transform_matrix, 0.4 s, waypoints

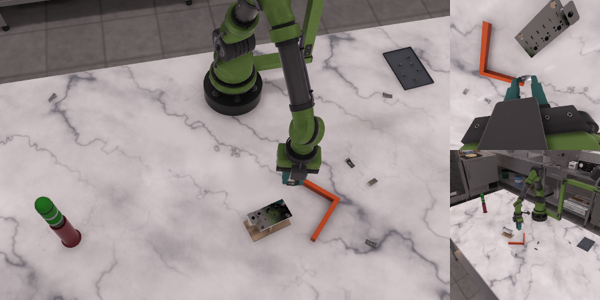R 349 75 89, -1 0 -100, -27 -96 0, 27. Camera 816 -187 1096, -49 10 -86, 20 98 0
matrix: 0.962 -0.273 -0.006 0.349 -0.273 -0.962 0.000 0.075 -0.006 0.001 -1.000 0.089; gripper: 0.027

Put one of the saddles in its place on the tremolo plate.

matrix: 0.636 -0.772 0.002 0.388 -0.772 -0.636 0.003 0.024 -0.001 -0.003 -1.000 0.091; gripper: 0.000
